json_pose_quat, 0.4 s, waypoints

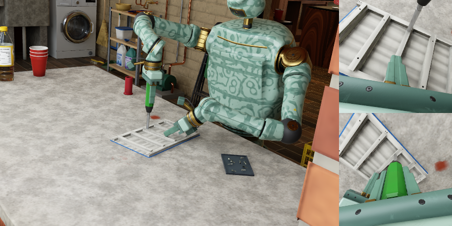R 553 -111 904, 0 0 -100, -43 -90 0, 31. L 542 -11 792, 26 -72 -64, -94 -34 -1, 0. Base. Camera 1643 1023 1415, -69 -64 -34, -70 70 9
{"right": {"position": [0.553, -0.111, 0.904], "rotation": [0.002, 0.976, -0.219, -0.001], "gripper": 0.031}, "left": {"position": [0.542, -0.011, 0.792], "rotation": [0.240, 0.740, -0.522, 0.348], "gripper": 0.000}, "base": [0.000, 0.000, 0.000]}

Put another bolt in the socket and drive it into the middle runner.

{"right": {"position": [0.553, -0.111, 0.939], "rotation": [0.001, 0.977, -0.215, -0.002], "gripper": 0.021}, "left": {"position": [0.542, -0.010, 0.789], "rotation": [0.239, 0.742, -0.522, 0.346]}, "base": [0.000, -0.001, 0.000]}
